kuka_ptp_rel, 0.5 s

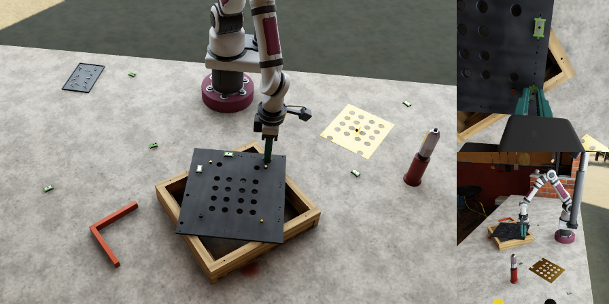R joints -26 29 115 -11 41 103, 321 155 82, -1 0 -100, -100 -3 1, 12. Camera 1135 170 966, -67 -10 -73, -15 99 0

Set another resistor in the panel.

PTP_REL {A1 0.11, A2 -0.56, A3 -0.01, A4 -0.28, A5 0.68, A6 -0.18}
GRIP(27.0)
